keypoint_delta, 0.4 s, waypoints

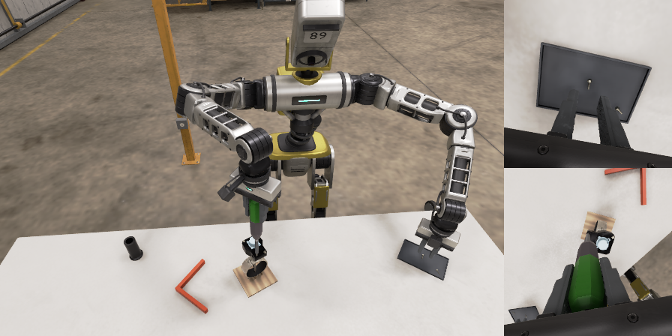R -6 570 485, 0 100 -1, -84 0 54, 31. L 569 897 581, 0 100 0, 81 0 -59, 25. Base. Camera 944, -2 65 76, 100 3 0

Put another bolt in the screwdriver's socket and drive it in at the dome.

R500506500475499516525499484 L500500500
